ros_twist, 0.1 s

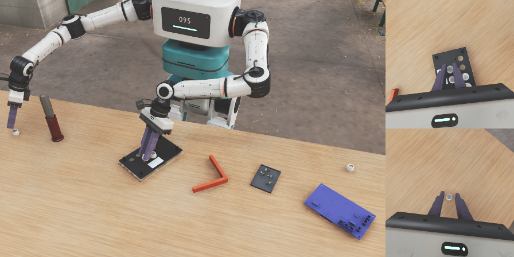R 607 -559 65, 29 -31 -91, -74 -67 -1, 35. L 533 16 53, 40 -19 -90, -42 -91 0, 19. Base. Camera 1254 525 893, -71 -31 -64, -41 91 1

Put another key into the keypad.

right_twist: {linear: {x: -0.001, y: -0.007, z: -0.038}, angular: {x: 0.00, y: 0.00, z: 0.00}}
right_gripper: {position: 0.035}
left_twist: {linear: {x: 0.000, y: 0.000, z: 0.000}, angular: {x: 0.00, y: 0.00, z: 0.00}}
left_gripper: {position: 0.000}
cmd_vel: {linear: {x: 0.000, y: 0.000}, angular: {z: 0.00}}
